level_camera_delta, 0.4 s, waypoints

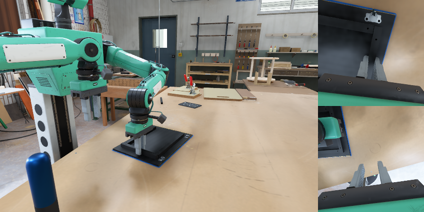R -220 204 596, 0 100 0, -44 0 -90, 32. L -71 369 661, 0 100 0, -54 0 -84, 14. Base. Camera 391, 0 28 96, 100 0 0

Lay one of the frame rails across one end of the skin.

R500500500500500500500 L502503500500500500486 B500500500
